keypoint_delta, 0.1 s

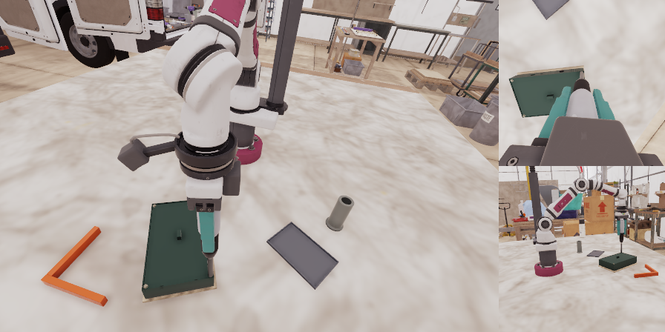R -31 312 218, 2 100 0, 3 -1 -100, 34. Camera 1258, 6 62 78, 99 -10 0

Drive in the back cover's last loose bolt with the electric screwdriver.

R501501499499500468497500536
